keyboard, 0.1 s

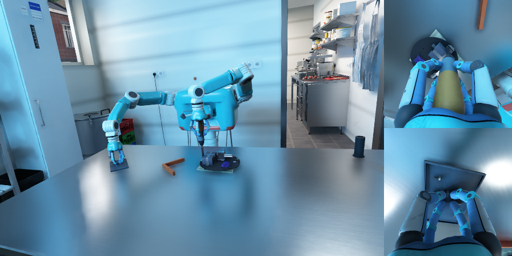R -473 467 1206, 4 100 -6, 98 -5 -20, 16, tips 0 -15 123, 15 0 123, 0 14 123, -15 0 123. L 17 314 1111, 2 100 -2, -95 3 32, 27, tips 0 22 122, 20 0 122, 0 -18 122, -19 0 122. Base. Camera 483, -2 24 97, 100 9 0

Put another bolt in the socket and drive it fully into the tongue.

R> z3 L> x15
